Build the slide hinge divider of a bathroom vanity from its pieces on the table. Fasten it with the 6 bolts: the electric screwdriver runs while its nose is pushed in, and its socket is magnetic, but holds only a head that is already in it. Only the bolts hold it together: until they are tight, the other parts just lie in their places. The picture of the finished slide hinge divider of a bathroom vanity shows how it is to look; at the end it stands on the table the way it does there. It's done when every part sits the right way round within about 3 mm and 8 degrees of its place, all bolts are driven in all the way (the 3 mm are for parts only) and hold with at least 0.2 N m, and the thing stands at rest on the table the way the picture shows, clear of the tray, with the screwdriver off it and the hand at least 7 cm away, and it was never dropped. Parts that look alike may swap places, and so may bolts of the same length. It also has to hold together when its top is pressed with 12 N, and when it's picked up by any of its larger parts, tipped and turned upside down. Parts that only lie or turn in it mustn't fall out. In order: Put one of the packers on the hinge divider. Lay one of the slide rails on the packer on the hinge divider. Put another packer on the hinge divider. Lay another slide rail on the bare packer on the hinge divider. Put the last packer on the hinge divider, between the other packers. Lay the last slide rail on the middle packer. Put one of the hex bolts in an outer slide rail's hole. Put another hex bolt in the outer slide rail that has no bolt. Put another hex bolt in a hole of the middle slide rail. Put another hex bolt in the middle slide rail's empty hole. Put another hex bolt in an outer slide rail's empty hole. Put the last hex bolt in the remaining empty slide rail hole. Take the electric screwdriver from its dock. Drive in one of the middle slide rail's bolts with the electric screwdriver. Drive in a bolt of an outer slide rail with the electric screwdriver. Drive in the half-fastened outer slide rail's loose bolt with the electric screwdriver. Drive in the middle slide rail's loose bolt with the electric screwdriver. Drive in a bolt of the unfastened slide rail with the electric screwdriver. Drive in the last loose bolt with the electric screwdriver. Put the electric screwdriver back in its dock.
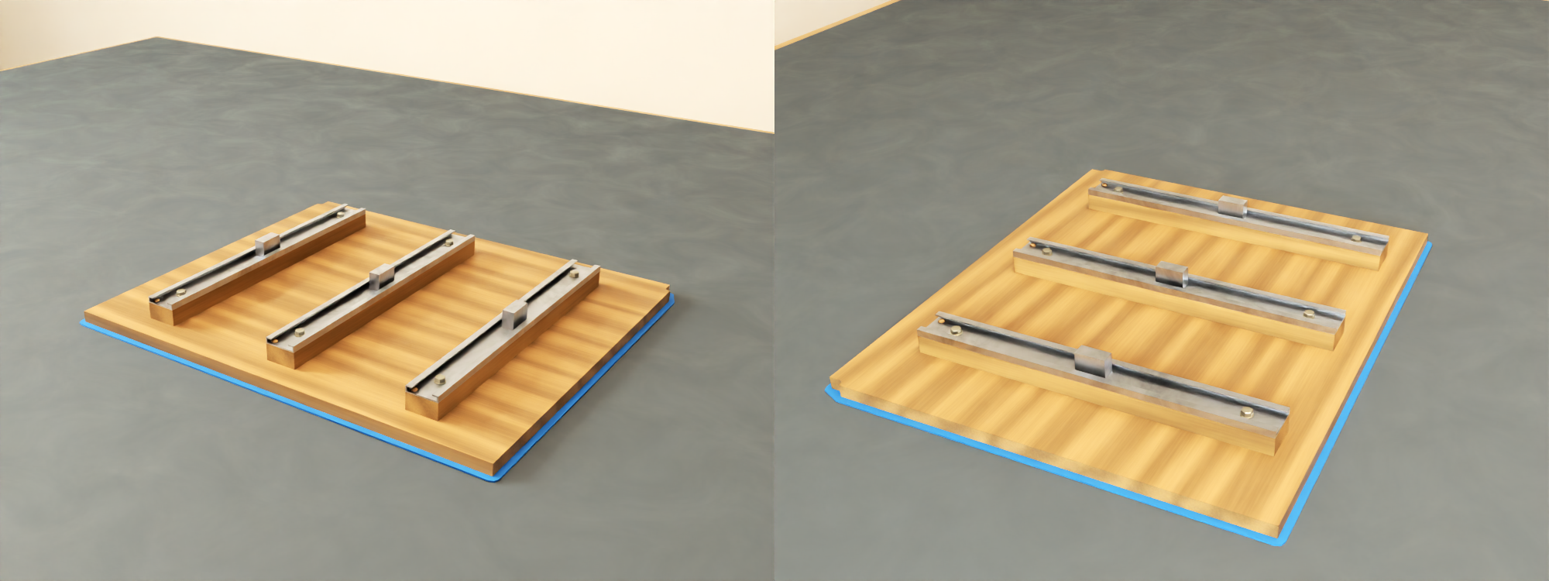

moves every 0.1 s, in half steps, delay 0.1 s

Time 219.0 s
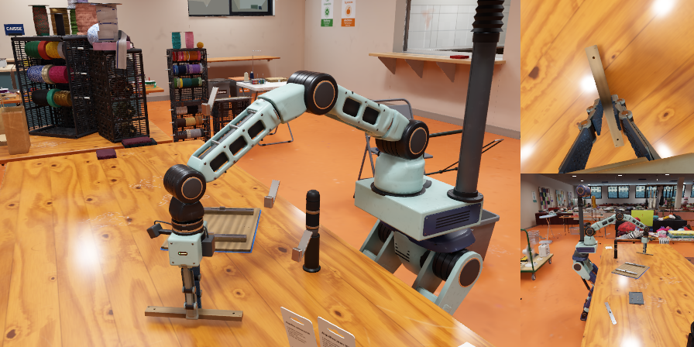C518 R461643462499600501511500599020e527537506

R498458501
R500468500
R500480498
R500490500
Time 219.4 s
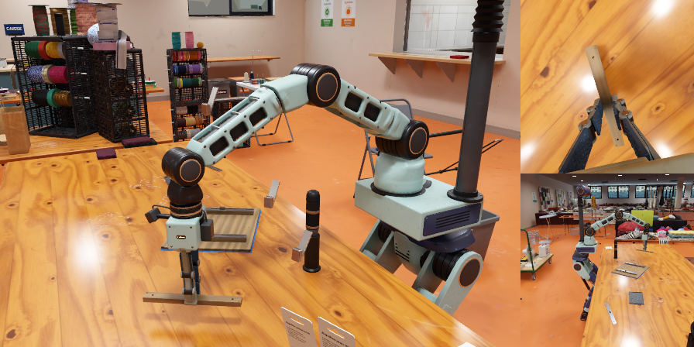C518 R461635462499600501511500599020e529533507

hold
hold
R500500500
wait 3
B500498500
B500495500
